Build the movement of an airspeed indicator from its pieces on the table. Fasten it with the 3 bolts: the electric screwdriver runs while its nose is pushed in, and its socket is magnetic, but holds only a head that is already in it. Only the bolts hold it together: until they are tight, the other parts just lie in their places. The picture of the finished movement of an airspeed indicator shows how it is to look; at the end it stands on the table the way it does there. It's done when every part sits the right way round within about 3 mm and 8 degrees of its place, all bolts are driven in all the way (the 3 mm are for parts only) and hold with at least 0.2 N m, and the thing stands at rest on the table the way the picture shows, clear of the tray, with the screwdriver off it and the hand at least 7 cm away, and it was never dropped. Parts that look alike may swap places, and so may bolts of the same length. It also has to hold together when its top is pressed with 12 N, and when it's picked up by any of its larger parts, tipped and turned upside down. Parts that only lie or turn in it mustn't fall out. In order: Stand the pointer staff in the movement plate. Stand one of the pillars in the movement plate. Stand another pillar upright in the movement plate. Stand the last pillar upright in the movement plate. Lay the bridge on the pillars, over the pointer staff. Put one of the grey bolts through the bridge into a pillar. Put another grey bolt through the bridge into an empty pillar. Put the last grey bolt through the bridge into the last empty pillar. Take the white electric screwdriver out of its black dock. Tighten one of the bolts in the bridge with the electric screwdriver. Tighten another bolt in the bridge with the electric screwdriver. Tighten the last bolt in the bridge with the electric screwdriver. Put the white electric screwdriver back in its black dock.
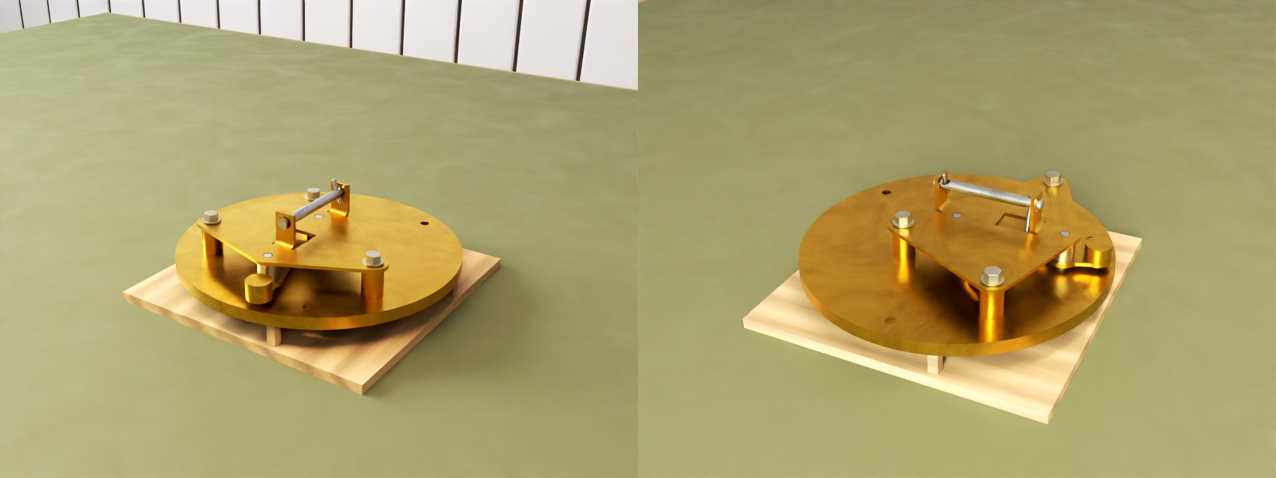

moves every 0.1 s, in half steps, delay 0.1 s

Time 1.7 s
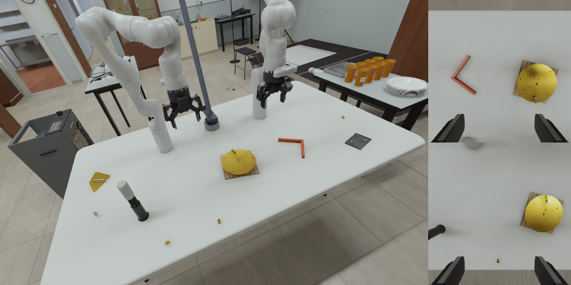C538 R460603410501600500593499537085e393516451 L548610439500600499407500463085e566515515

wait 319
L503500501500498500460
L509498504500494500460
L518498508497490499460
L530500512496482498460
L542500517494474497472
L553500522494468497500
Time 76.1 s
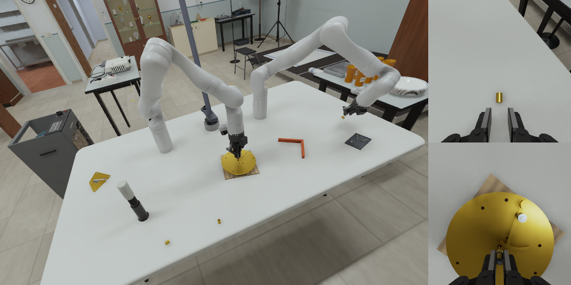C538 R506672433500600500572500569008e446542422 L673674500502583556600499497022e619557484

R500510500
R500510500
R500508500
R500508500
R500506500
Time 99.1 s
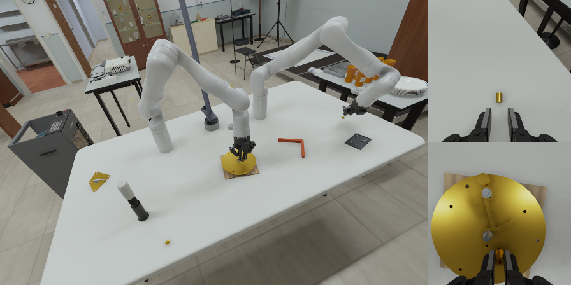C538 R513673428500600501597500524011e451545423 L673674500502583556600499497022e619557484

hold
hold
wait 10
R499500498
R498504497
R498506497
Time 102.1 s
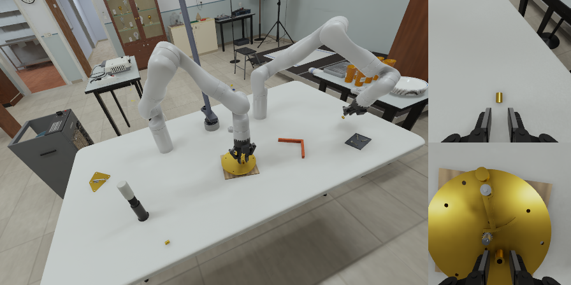C538 R512676427500600501597500524022e452546422 L673674500502583556600499497022e619557484

R500496500
R502492499
R502482499
R500476500
R500472500
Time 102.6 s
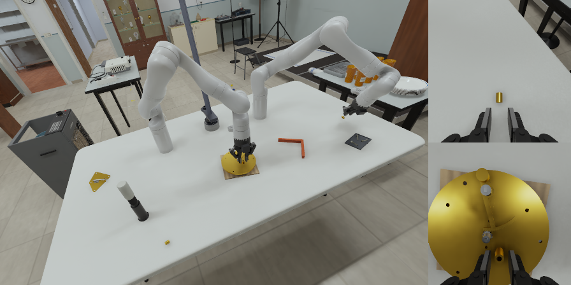C538 R512674427500600501597500524023e451545422 L673674500502583556600499497022e619557484

R500474500
R499478498
R500486500
hold
R500500500
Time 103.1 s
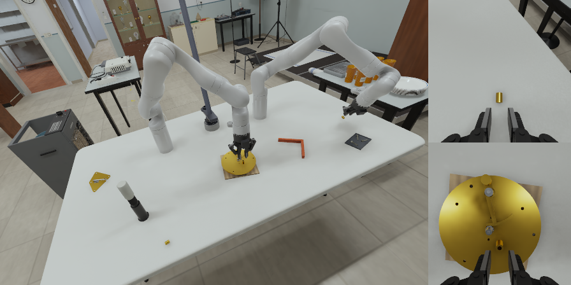C538 R512668427500600500597500524023e449542423 L673674500502583556600499497022e619557484

hold
hold
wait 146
R500498500
R500492500
R499484498500500500503
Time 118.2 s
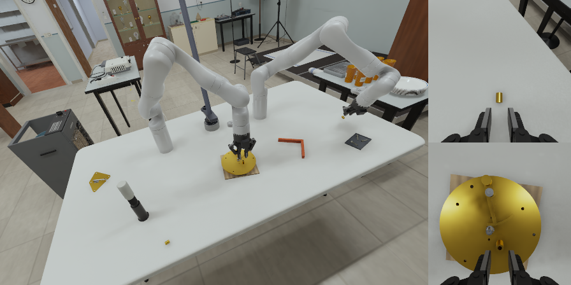C538 R512668427500600501597500524023e449542423 L673674500502583556600499497022e619557484

R491474489497504499500
R482468478495510499500
R468466461490516499496
R454472446487522498500
R442480432483528498500
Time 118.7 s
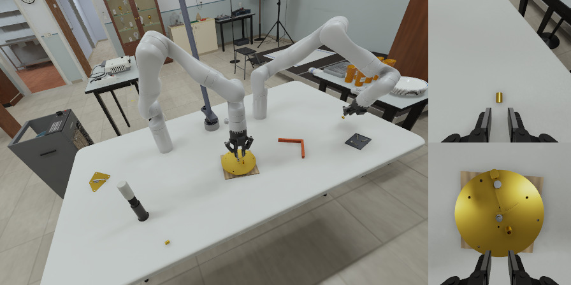C538 R508661421501600495599500516022e443537426 L673674500502583556600499497022e619557484

R433488426481530499500
R432494428481532499500
R432496424481532499500
R432498424480532502500
R431496422481532504500
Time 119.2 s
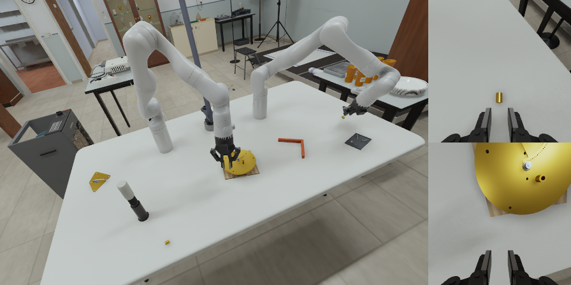C538 R491659402498598479599499488022e435530432 L673674500502583556600499497022e619557484

R431498427482532506500
R430500425481532507500
R432506428481532507500
R432510428482532508500
R431514427483532510500
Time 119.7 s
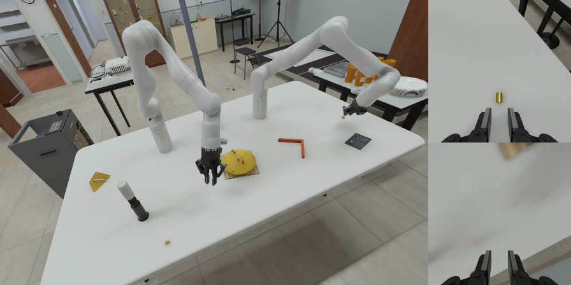C538 R473659382485593466591499459022e434529433 L673674500502583556600499497022e619557484

R432516424481532511500
R431518427481532511500
R432520428484532512500
R430522428485532514500
R431524427485532514500
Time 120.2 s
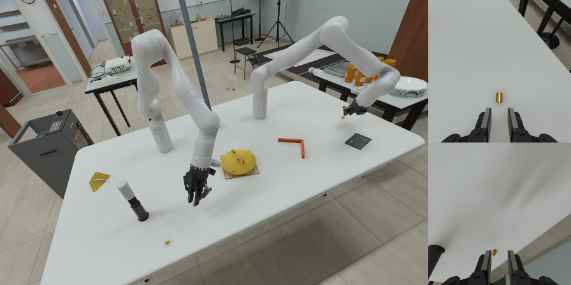C538 R455664362466585460576500435022e442535428 L673674500502583556600499497022e619557484

R433528430486530515500
R439532431488528514500
R449536442491524512500
R459534454492518510500
R476530475494510506500
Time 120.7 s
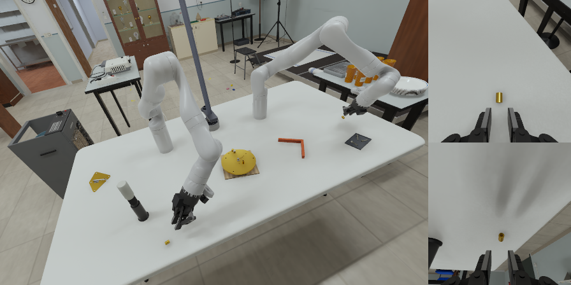C538 R440671345447576463557500418022e450550416 L673674500502583556600499497022e619557484

R490522487498504504500
R499510494
R502504499500500500500
hold
hold
hold
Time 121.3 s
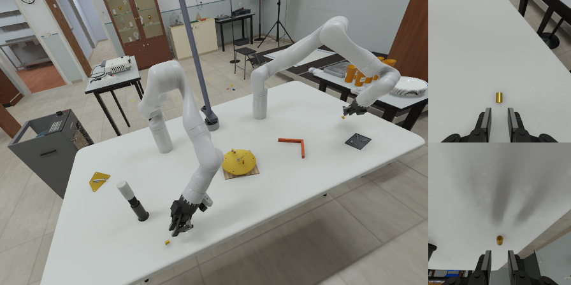C538 R438675342444574463554499416022e452556412 L673674500502583556600499497022e619557484

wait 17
R497502499
R495506496
R490512494
R486518492
R482520490
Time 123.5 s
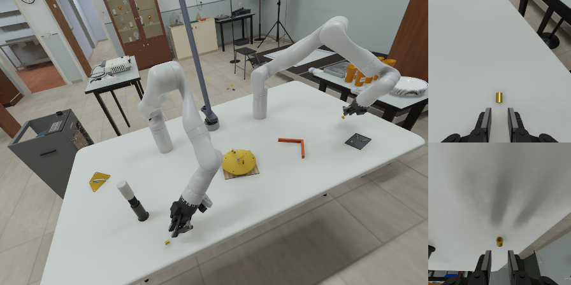C538 R437676341444574463554499416022e452556412 L673674500502583556600499497022e619557484

R481522488
R484520489
R488520491
R490514494
R493510495
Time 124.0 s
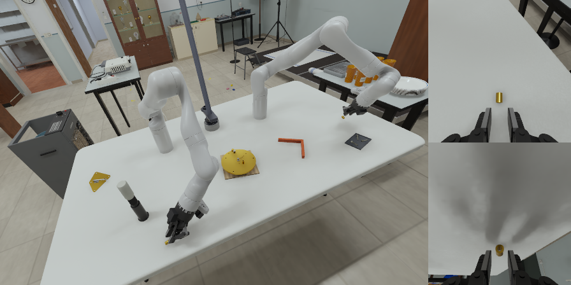C538 R433682339444574464554500416022e452560408 L673674500502583556600499497022e619557484

R495506496
R496504498500500500478
R497502499
hold
hold
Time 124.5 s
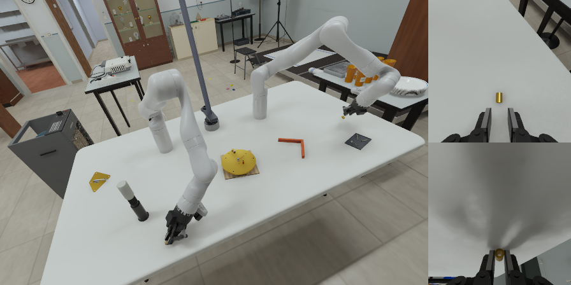C538 R431683338444574463554499416012e452561407 L673674500502583556600499497022e619557484

hold
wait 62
R500500500
R500494500
R500486500
R500472500
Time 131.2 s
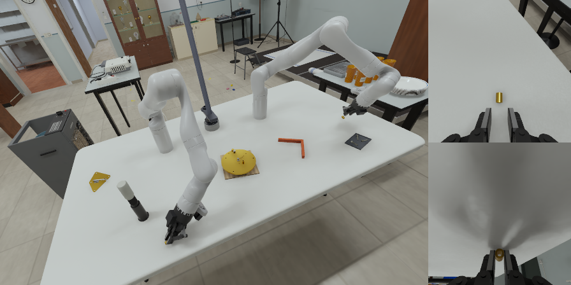C538 R431683338444574463554500416011e452561407 L673674500502583556600499497022e619557484

R500464504501500497500
R509460516505500493500
R520460530509498488500
R536462549512498481500
R540468565517498474500
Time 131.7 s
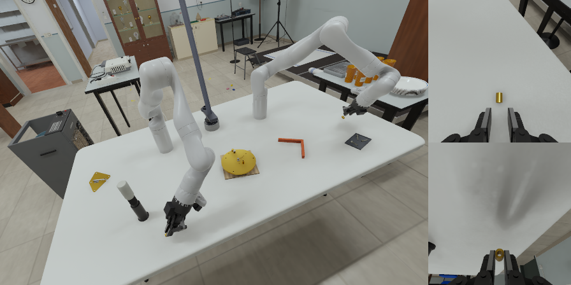C538 R434673343449579466555499417011e446552411 L673674500502583556600499497022e619557484

R545474573520496470500
R547478577521496469500
R551482579523496468500
R549484580523496468500
R549484580523496468500
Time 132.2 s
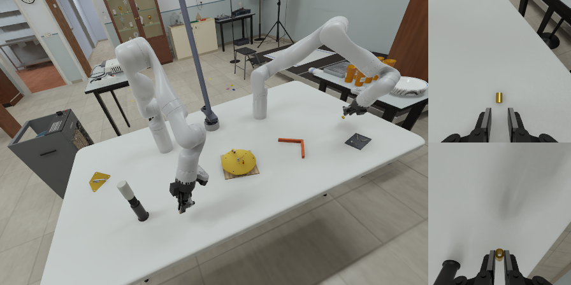C538 R446667362473594480558499418011e431538418 L673674500502583556600499497022e619557484

R549486583524496470500
R550490582526496469500
R550494582525496467500
R547494584526496469500
R545492585526496469500
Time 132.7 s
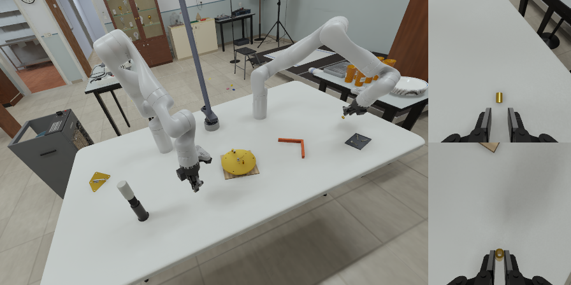C538 R458664384499600499561500421011e416531421 L673674500502583556600499497022e619557484

R545494585526496469500
R544498583526496469500
R546502582526496469500
R549504583526496469500
R550506582526496469500
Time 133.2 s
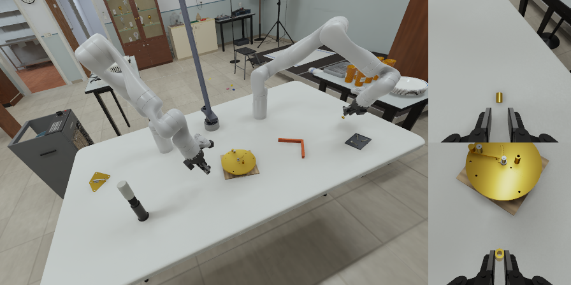C538 R470663405524595520564500423011e402532417 L673674500502583556600499497022e619557484

R552506581527496470500
R552506581527496470500
R553508583527496470500
R548512578525496471500
R540516569524496474500
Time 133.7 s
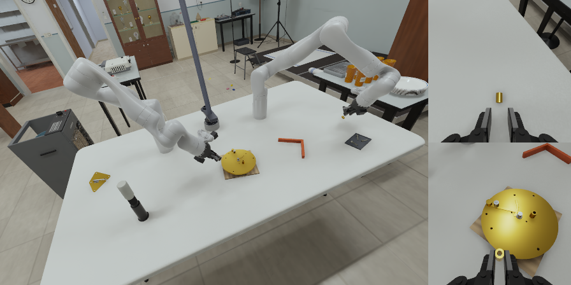C538 R483665427545579542567501426011e392545403 L673674500502583556600499497022e619557484

R530524552518498480500
R521530536512498486500
R509532520
R501532509503500498500
R499524503
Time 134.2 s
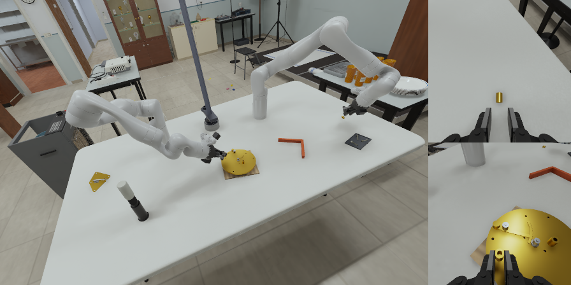C538 R489672437553567551569500428011e387565389 L673674500502583556600499497022e619557484

R500516500500500500500
hold
hold
hold
R500500500
hold
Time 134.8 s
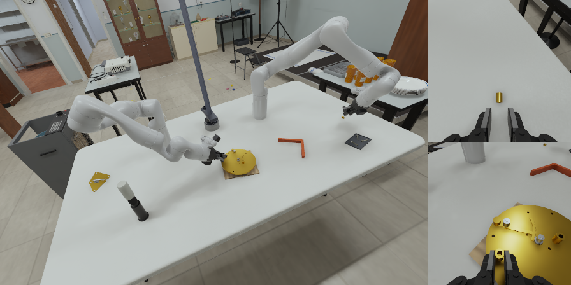C538 R489675437553567551569501428011e388568387 L673674500502583556600499497022e619557484

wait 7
R500502500
R502506499
R502508499
R500506500
R500504500
R500504500
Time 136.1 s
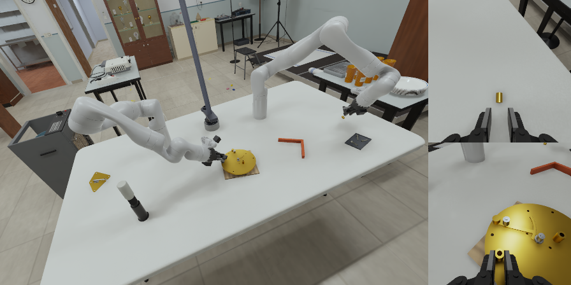C538 R489676437553567552569501428011e388569387 L673674500502583556600499497022e619557484

hold
hold
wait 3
Re494508497
R500500500500500500514
R500500500500500500512
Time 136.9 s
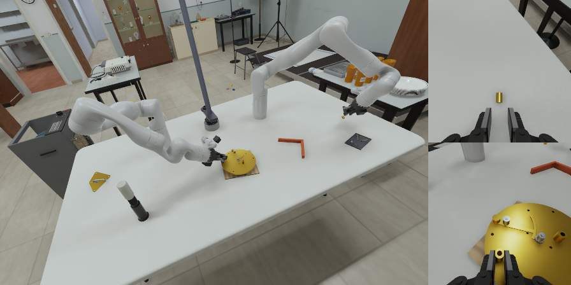C538 R489676437553567551569501428011e388570386 L673674500502583556600499497022e619557484

hold
hold
hold
hold
R497496499
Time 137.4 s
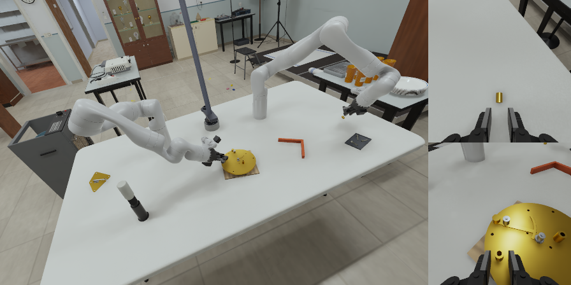C538 R489676437553567551569501428023e388571386 L673674500502583556600499497022e619557484

R496488498
R494482494
R491478493
R490476492
R494478494
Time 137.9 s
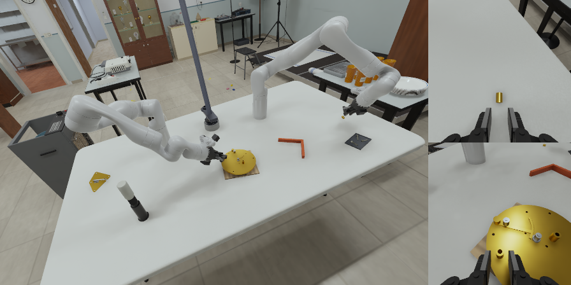C538 R487672436553567551569500428023e386568388 L673674500502583556600499497022e619557484

R495484496
R498490497
R499496498
hold
hold
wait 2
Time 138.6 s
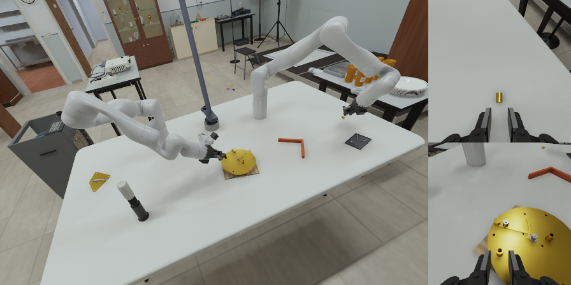C538 R486669435553567551569501428023e383565390 L673674500502583556600499497022e619557484

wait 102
R500500500500500500497
R490496499
R478490499498502504507
R459480497494504506500
R438472497492506510500
R414472492491508512500
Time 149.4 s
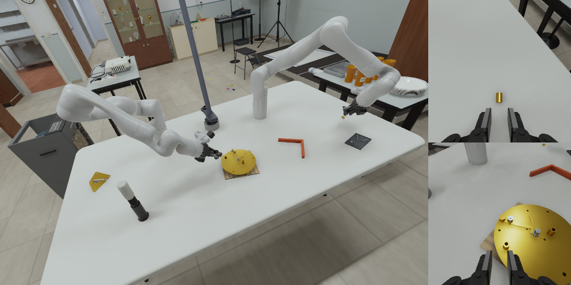C538 R480667435552570549568501426020e380561393 L673674500502583556600499497022e619557484

R404472494489508513500
R394472493489508516500
R392468494489508516500e456412614
R392468494489508516500
R394472493490510518500
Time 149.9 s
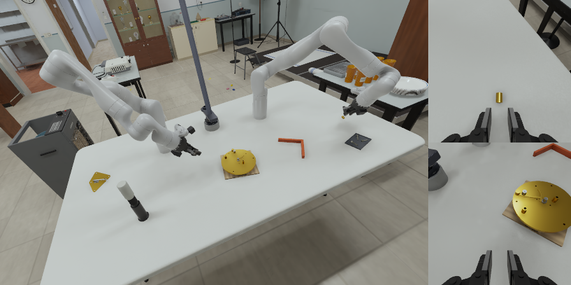C538 R454658432546581537561501421020e366540417 L673674500502583556600499497022e619557484

R393478491490510518500
R393484491490508518500
R389490493491508519500
R388494494491508519500
R386496495491508519500
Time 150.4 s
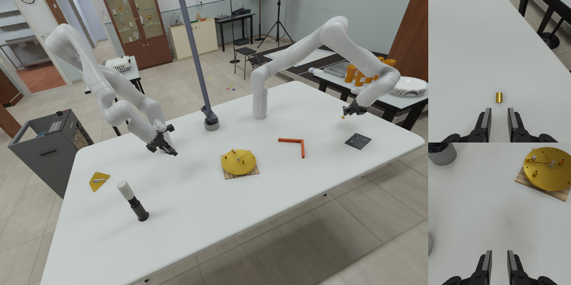C538 R426654430535590524554501416020e361524447 L673674500502583556600499497022e619557484

R386494495491510519500
R385494493492510521500
R383496490492508521500
R385500489492508521500
R386504491492510521500
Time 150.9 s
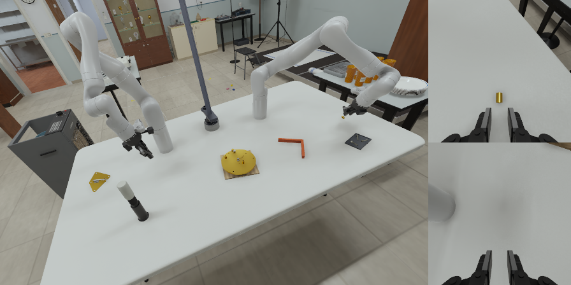C538 R396653428521597514547502412020e366518468 L673674500502583556600499497022e619557484

R388506491492510521500
R391508492492510521500
R389510493493510523500
R383512494493510523500
R385512493493508523500
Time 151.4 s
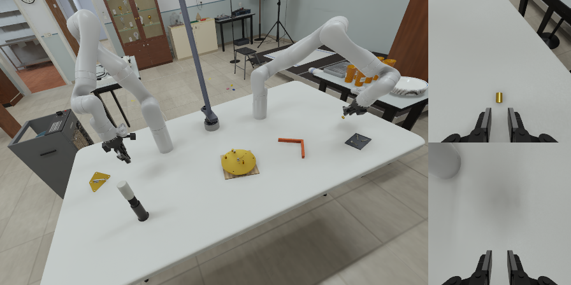C538 R368655426505600505538503407020e368516474 L673674500502583556600499497022e619557484

R389514493493508523500
R393516491493510523500
R394516493494510522500
R396524493496508521500
R401536493496508521500
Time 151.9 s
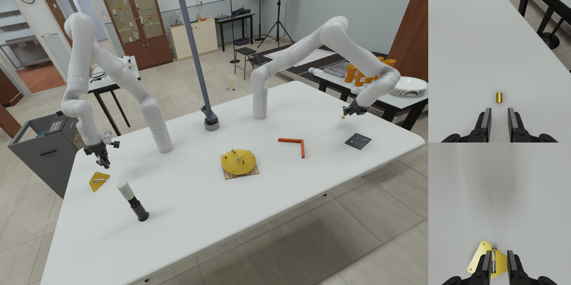C538 R340659425487599500529504404020e364518472 L673674500502583556600499497022e619557484

R417542493494506517500
R439540494496504514500
R463532496499502510500
R481524495
R491514496
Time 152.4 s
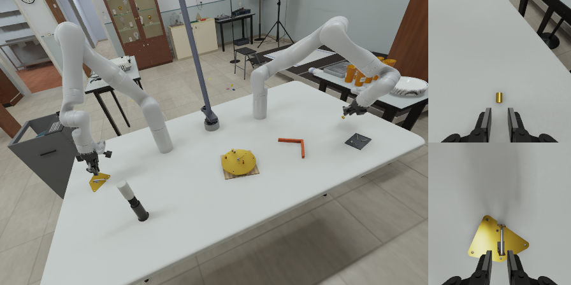C538 R323668424476597499524504403020e356522463 L673674500502583556600499497022e619557484

R496506498499500503500
hold
hold
hold
hold
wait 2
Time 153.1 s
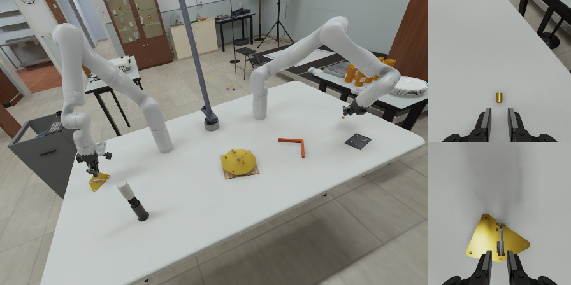C538 R322669424475597498524504403020e356523461 L673674500502583556600499497022e619557484

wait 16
L500504500503500501500
L499508503504500500500
L500514507509500499500
L502518511513500499500
L500526512516500500500
L499528514514502501500
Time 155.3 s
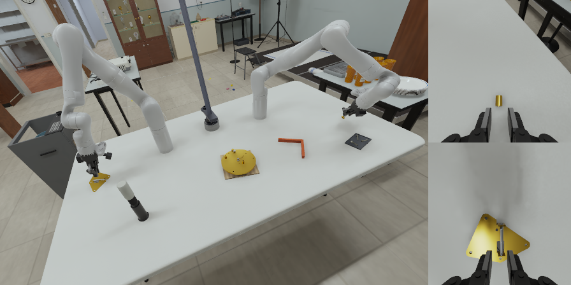C538 R322669424475597498524504403020e356523460 L673677501502579561600499498022e620561481

L501522518511502498500
L500518516
L500516512
L501512509
L500508507
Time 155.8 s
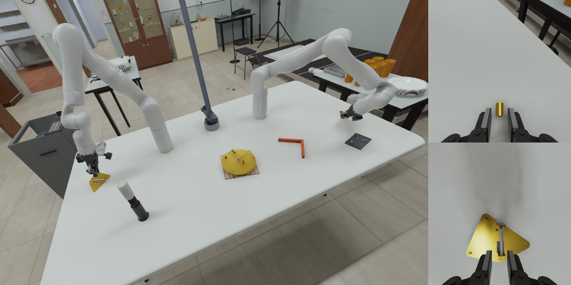C538 R322669424475597498524504403020e356523460 L673682505503575567600499497022e621567477

L499504505500500500478
L499502503
hold
hold
hold
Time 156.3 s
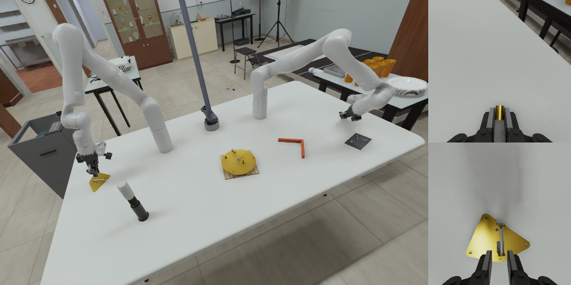C538 R322669424475597498524504403020e356523461 L673684506503575567600499497012e621568477

hold
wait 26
L500498500
L498492501
L498482501
L497472499
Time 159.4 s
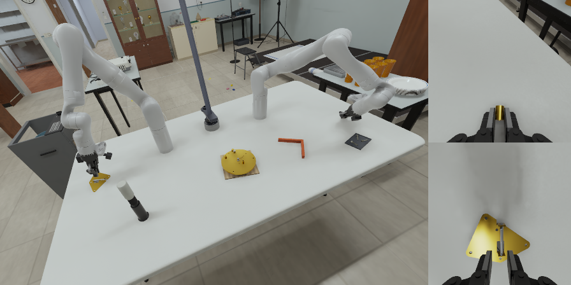C538 R322669424475597498524504403020e356523461 L673683506503575567600499497011e621567477

L491464496497502502500
L478456490492506502500
L457452481487510501500
L434452471480516502500
L417456465476520503500
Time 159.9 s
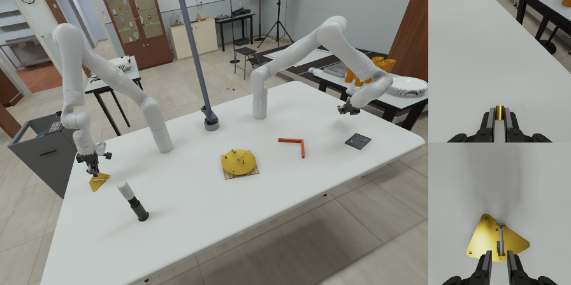C538 R322669424475597498524504403020e356523461 L666672503506579561600499491011e615556481

L403460462473522505500
L396464461472524507500
L397470463472524507500
L401474465471524510500
L404476463472524512500
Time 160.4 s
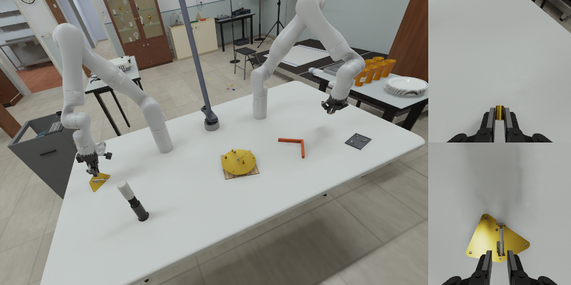C538 R322669424475597498524504403020e356523461 L641663493513592538595499470011e595531495

L404478463470522513500
L401484461471522514500
L399488462472524516500
L399490462475524517500
L399488462473524518500
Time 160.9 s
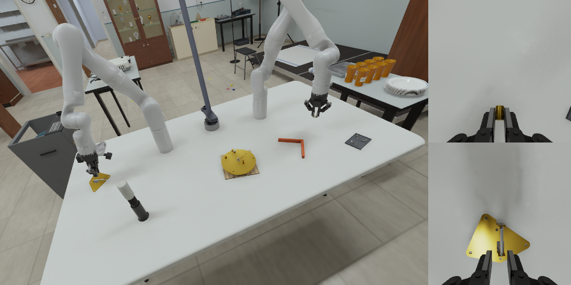C538 R322669424475597498524504403020e356523461 L615659483508599512587499450011e582519513

L400490459474524520500
L402490455474524520500
L403490453475524521500
L401494454476524523500
L400500456479524524500
